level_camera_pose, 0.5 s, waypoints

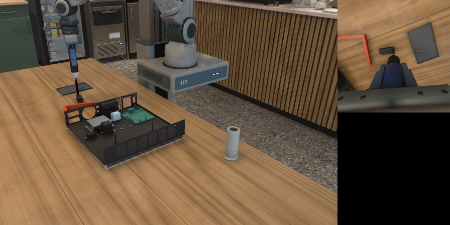R -409 371 1276, 0 100 0, -35 0 94, 32. Base. Camera 1304, 0 43 90, 100 0 0
R398593569500600500465500594032 B500500500

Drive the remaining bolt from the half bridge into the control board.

R398593569500600499455500590000
